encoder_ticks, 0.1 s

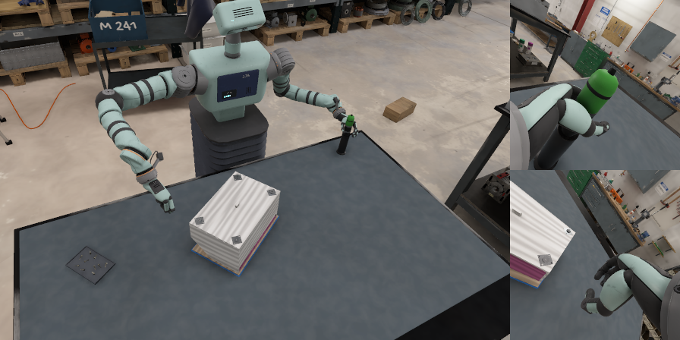R joints 61 90 -56 86 119 -58 5, 541 -444 272, 0 0 -100, 94 34 0, 12, tips 14 23 91, 14 57 91, 6 37 62. L joints -28 20 40 112 110 -48 37, 307 486 153, 74 -63 -23, -63 -77 11, 32, tips 14 -22 105, 18 -63 106, 4 -70 105. Torso joints 268. Base. Camera 1303 -532 1151, -64 34 -69, 43 90 5
2737,3071,1413,3029,3402,1387,2104,12,14,23,91,14,57,91,6,37,62,1725,2271,2503,3323,3296,1500,2464,32,14,-22,105,18,-63,106,4,-70,105,268,0,0,2048

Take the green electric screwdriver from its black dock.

2737,3071,1413,3029,3402,1386,2104,12,14,23,91,14,57,91,6,37,62,1725,2271,2499,3325,3289,1504,2468,62,12,-2,105,18,-76,105,3,-77,105,267,0,0,2048
